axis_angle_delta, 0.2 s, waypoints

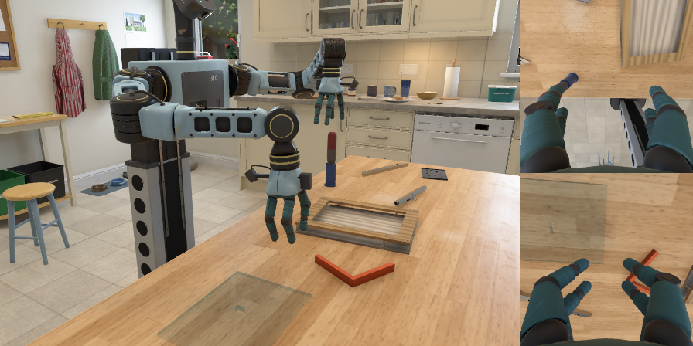R 580 -297 141, 7 1 -100, -9 100 1, 45, tips 19 -31 131, 19 31 131, -19 31 131, -19 -31 131. L 423 271 287, 0 0 -100, 0 -100 0, 112, tips 19 66 131, 19 -66 131, -19 -66 131, -19 66 131. Base. Camera 938 -966 485, -52 81 -28, 84 54 -1

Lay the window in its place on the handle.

right position: 2.3 -2.5 -2.9; rotation: -0.18 -0.81 0.55 1.8; gripper: 5.0; thumb: 0.0 -0.2 0.0; index: 0.0 0.3 0.0; middle: 0.0 0.3 0.0; ring: 0.0 -0.3 0.0
left position: 0.0 0.1 0.0; rotation: -0.54 0.84 0.01 0.1
